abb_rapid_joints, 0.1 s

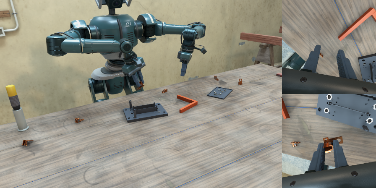R joints 93 29 -97 112 -87 66 66, 387 -6 132, 0 30 -95, 27 -92 -29, 18. L joints 79 61 -77 112 -86 95 96, 399 254 140, -11 -10 -99, 71 -71 -1, 36. Torso joints 335. Base. Camera 1364 -434 529, -84 37 -40, 43 90 -6
T_ROB_R: MoveAbsJ [93.3,29.0,-97.5,112.0,-87.0,65.9,66.4], vmax, fine, tool0;
T_ROB_R: g_MoveTo 18.3;
T_ROB_L: MoveAbsJ [78.6,60.8,-77.0,111.6,-85.6,94.7,95.8], vmax, fine, tool0;
T_ROB_L: g_MoveTo 35.5;
Set_torso [335.4];
Set_base [0.0,0.0,0.0];

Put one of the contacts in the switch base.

T_ROB_R: MoveAbsJ [95.0,27.3,-100.7,106.7,-86.5,72.5,76.0], vmax, fine, tool0;
T_ROB_R: g_MoveTo 11.0;
T_ROB_L: MoveAbsJ [78.9,63.2,-77.8,116.2,-92.9,94.3,93.4], vmax, fine, tool0;
Set_base [0.1,0.0,0.0];
